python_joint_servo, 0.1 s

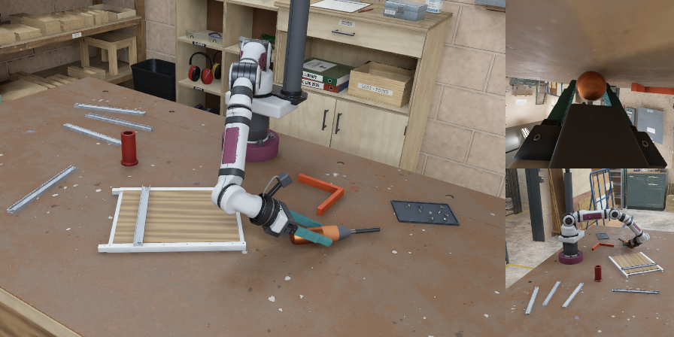R joints -26 79 57 27 99 11, 308 379 20, -63 62 -47, -70 -71 0, 50. Camera 1260 739 690, -77 -44 -46, -52 85 6
arm.servo_j([-0.459, 1.383, 1.002, 0.480, 1.719, 0.187])
arm.gripper.move(0.050)

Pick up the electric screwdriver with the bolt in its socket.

arm.servo_j([-0.461, 1.390, 0.995, 0.484, 1.714, 0.190])
